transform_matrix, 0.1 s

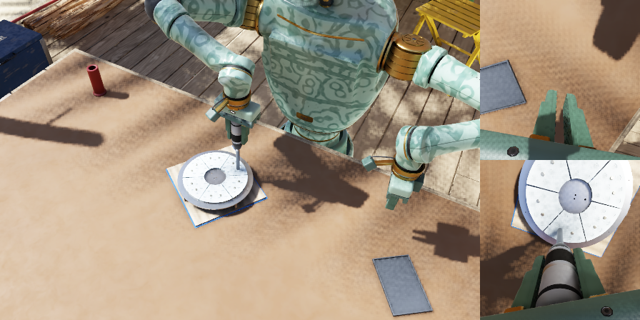R 471 -73 171, 1 1 -100, 1 -100 -1, 33. L 432 350 122, 0 1 -100, -99 -15 0, 10. Base. Camera 1157 340 976, -57 -34 -75, -51 86 0
right matrix: 1.000 0.008 0.007 0.471 0.008 -1.000 0.010 -0.073 0.007 -0.010 -1.000 0.171; gripper: 0.033
left matrix: 0.148 -0.989 -0.001 0.432 -0.989 -0.148 0.005 0.350 -0.005 0.000 -1.000 0.122; gripper: 0.010
base: 0.000 0.000 0.000

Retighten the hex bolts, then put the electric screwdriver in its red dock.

right matrix: 1.000 0.008 0.002 0.470 0.008 -1.000 0.008 -0.073 0.002 -0.008 -1.000 0.177; gripper: 0.023
left matrix: 0.148 -0.989 -0.001 0.432 -0.989 -0.148 0.005 0.350 -0.006 0.000 -1.000 0.122
